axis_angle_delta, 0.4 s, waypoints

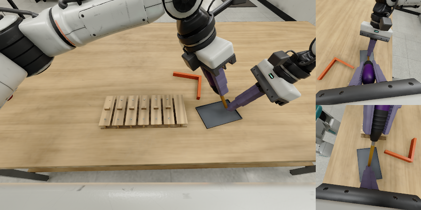R 404 -265 44, 0 40 -91, 100 0 0, 0. L 404 -178 151, 0 -55 -83, -92 -32 21, 31. Base. Camera 143 0 428, 58 0 -82, 0 -100 0

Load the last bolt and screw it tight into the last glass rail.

right position: 0.0 0.0 0.1; rotation: 0.02 -0.32 0.95 0.2
left position: -0.1 0.0 0.1; rotation: 0.00 0.55 0.83 9.0; gripper: 0.0
base: -0.1 0.0 0.0
